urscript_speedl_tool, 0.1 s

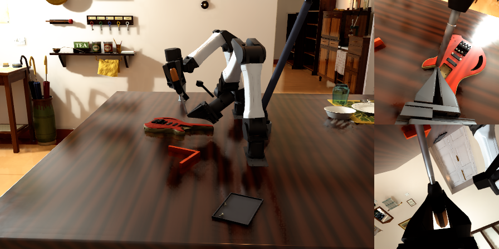R -37 296 1556, 7 5 -100, 95 -30 6, 27. L 13 419 1563, -79 60 -12, -12 4 99, 2. Camera 1262, 0 28 96, 100 -1 0

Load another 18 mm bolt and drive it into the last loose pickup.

speedl(in_tool([0.003, -0.062, 0.008, -0.03, 0.06, 0.50]), a=5) # right
rq_move(197) # right
speedl(in_tool([0.000, 0.000, 0.000, 0.00, 0.00, 0.00]), a=5) # left
rq_move(255) # left
